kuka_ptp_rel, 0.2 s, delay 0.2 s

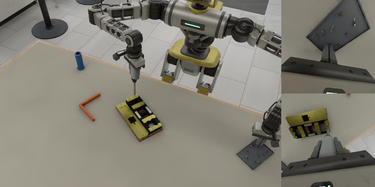R joints 93 51 -88 121 -86 93 -80, 369 -180 959, 0 -1 -100, -50 -87 0, 38. L joints 56 82 -82 97 -98 65 23, 356 464 775, 0 0 -100, 13 -99 0, 2. Torso joints 384. Base. Camera 1163 249 1799, -61 -30 -74, -45 89 0

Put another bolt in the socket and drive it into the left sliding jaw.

R: PTP_REL {A1 -0.02, A2 0.06, A3 0.00, A4 0.03, A5 -0.02, A6 -0.01, A7 -0.03}
R: GRIP(27.6)
L: GRIP(0.1)
